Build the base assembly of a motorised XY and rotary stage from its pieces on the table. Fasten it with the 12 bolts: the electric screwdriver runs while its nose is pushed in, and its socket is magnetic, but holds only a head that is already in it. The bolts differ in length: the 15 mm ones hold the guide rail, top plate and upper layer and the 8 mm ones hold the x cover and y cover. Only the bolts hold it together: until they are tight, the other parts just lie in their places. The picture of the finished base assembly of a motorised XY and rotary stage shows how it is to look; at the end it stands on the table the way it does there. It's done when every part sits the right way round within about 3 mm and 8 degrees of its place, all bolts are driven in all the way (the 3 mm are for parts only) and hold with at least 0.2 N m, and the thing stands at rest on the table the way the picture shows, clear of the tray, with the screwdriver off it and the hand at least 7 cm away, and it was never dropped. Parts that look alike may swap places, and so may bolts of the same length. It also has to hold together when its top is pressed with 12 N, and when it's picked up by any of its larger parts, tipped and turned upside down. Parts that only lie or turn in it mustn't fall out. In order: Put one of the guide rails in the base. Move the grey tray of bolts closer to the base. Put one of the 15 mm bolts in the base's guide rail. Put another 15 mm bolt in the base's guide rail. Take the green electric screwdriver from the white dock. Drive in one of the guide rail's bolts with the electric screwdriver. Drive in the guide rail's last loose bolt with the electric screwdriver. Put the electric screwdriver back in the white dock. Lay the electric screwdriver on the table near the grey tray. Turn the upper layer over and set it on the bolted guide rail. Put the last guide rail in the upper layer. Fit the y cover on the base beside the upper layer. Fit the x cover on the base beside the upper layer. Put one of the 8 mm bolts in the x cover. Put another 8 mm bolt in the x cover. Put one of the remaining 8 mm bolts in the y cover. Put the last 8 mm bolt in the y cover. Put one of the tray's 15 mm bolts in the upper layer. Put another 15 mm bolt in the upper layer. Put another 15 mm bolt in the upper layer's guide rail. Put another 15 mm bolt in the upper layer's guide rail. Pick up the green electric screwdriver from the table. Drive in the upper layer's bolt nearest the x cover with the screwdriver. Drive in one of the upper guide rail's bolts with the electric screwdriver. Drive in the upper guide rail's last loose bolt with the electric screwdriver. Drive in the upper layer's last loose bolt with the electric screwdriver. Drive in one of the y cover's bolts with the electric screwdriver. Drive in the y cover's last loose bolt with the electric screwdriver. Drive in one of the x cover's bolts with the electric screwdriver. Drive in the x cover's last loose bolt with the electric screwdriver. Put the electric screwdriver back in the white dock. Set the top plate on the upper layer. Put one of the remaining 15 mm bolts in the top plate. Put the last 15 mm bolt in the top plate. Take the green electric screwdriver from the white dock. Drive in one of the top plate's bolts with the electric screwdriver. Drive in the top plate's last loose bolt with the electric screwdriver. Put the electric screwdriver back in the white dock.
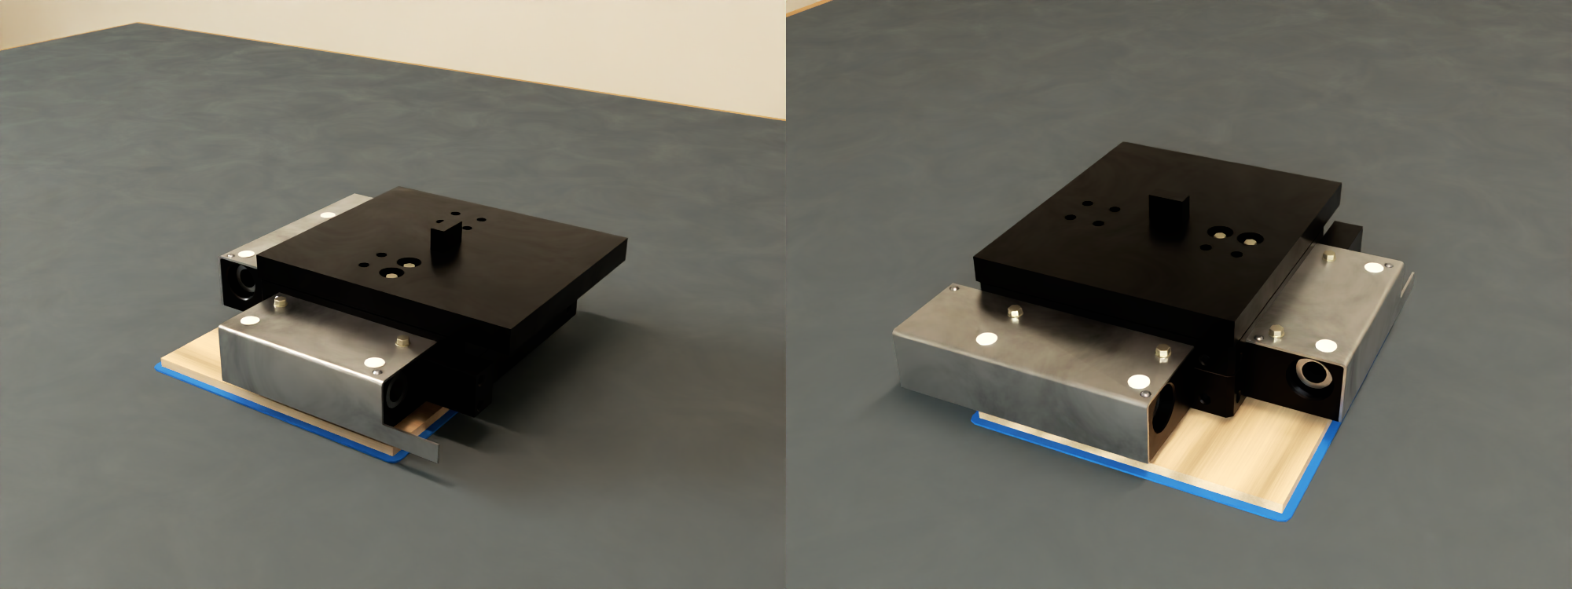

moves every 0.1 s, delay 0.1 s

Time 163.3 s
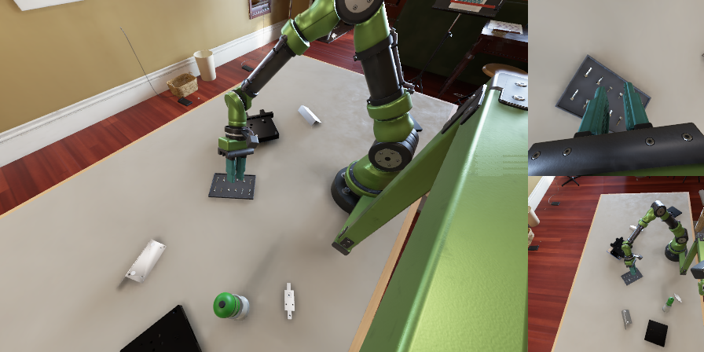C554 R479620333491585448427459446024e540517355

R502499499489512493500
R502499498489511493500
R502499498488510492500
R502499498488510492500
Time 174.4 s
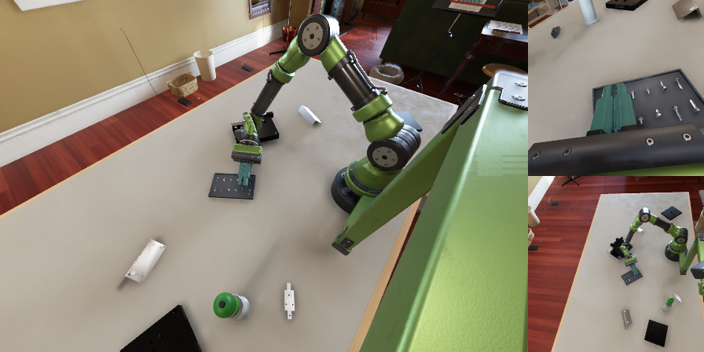C554 R483626333487543411401499514005e532536374

R501483528515500497500
R502486531517500497500
R502490533518500497500
R502492534518500497500
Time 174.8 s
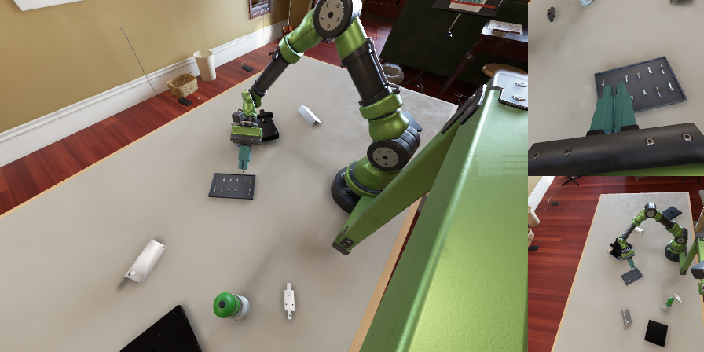C554 R484619345488562422401500515005e537525367

R502494534518500497500
R502495535518500497500
R503496535517500497500
R503496535517501497500
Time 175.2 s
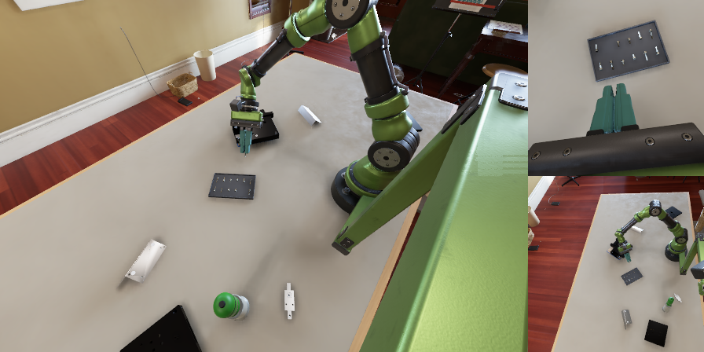C554 R485615360491581442401500515005e540520361

R502496535518501497500
R502496535518500497500
R502497535518500497500
R502498535518500497500
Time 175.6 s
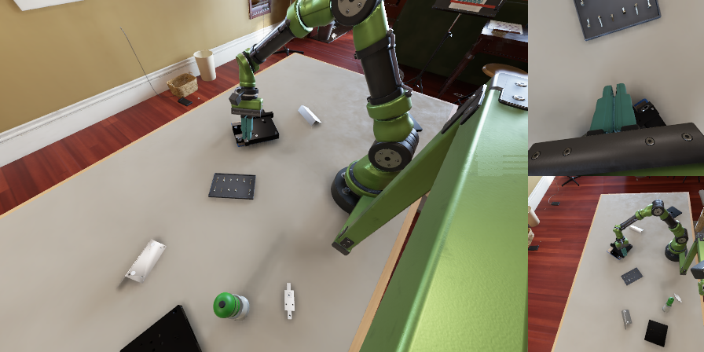C554 R486614376495594466401500516005e541517357

R502499536518500497500
R502500535518500497500
R502504534518501497500
R502508533517501497500
